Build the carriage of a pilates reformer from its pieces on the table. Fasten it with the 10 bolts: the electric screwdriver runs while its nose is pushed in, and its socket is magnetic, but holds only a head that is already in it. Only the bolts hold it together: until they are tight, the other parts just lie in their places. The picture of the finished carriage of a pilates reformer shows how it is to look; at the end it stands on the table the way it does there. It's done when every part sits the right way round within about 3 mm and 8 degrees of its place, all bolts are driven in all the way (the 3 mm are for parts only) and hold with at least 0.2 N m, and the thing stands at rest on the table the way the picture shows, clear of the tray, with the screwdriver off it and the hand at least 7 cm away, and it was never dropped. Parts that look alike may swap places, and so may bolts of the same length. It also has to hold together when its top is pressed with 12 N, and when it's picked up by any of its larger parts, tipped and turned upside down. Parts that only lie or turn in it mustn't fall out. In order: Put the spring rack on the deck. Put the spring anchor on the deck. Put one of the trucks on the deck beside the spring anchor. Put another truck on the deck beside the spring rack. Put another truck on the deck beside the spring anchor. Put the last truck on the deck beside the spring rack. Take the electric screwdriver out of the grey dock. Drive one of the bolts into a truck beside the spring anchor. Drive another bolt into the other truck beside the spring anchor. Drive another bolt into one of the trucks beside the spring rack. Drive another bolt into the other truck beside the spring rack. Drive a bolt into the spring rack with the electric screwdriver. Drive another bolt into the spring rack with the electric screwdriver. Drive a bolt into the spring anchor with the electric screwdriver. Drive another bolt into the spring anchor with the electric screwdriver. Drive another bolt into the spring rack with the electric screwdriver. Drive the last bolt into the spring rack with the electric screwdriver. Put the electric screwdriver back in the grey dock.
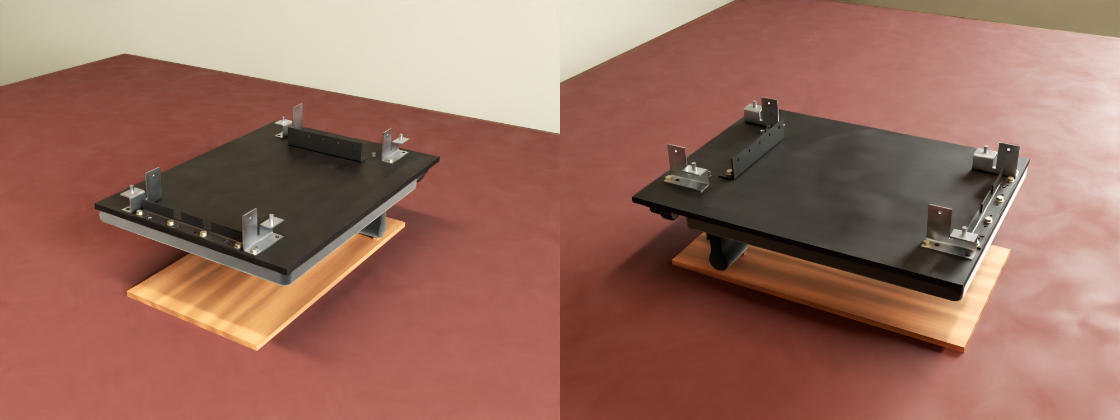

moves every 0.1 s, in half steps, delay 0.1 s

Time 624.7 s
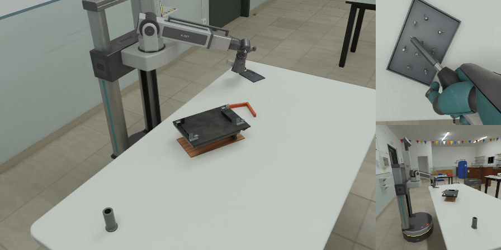C534 R562758791472550582510586450000t536565602i519532573m505529574r492526570l480527569e546701761

hold
Rr499503483l503501482
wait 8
Rr500503482
Rm501500498
hold
hold
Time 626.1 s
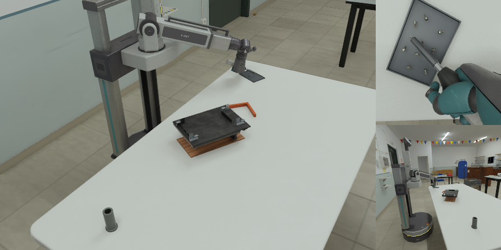C534 R562758791472550582510586450000t536565602i519532573m506529574r492526570l480527569e546701761

hold
hold
Rm500500498
hold
hold
hold
hold
hold
Rm499500498
hold
hold
Ri500498487
hold
hold
Rm501500498
Rl502500483
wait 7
Rl503501482
Rr500503483
hold
hold
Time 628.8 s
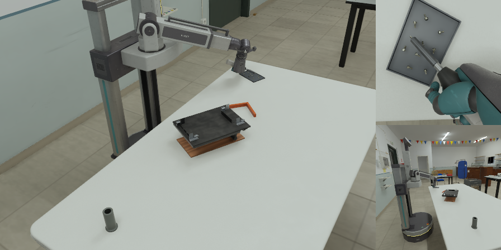C534 R562758791472550582510586450000t536565602i519531573m506529574r492526570l480527569e546701761

R499488494500502500500
R498476489501504502500
R494466473505510504500m500500498
R490462455508516507500
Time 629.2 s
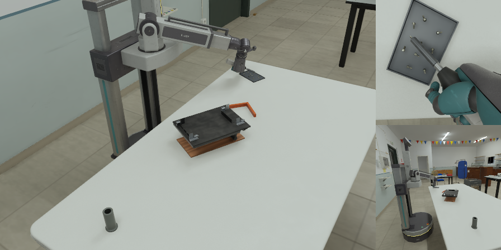C534 R562756791473550582509587451000t536565602i519531573m506529574r492526570l480527569e546700760

R486458436510524510500i501499487
R484456428512528514500
R484456421514530513500
R488458419514532513500
